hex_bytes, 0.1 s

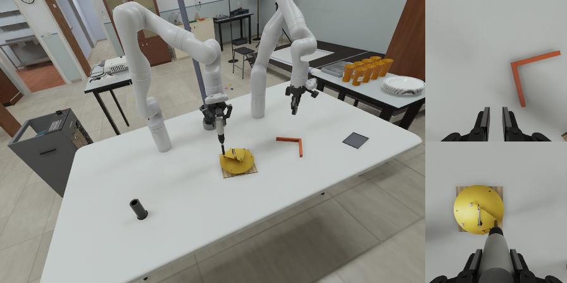R -39 499 755, 0 100 0, -99 0 -11, 37. L 361 580 916, 0 100 -1, -51 0 -86, 17. Camera 749, -9 63 78, 99 14 0

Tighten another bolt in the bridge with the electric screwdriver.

8027FD79D800800800AF0800800800800800800CDD
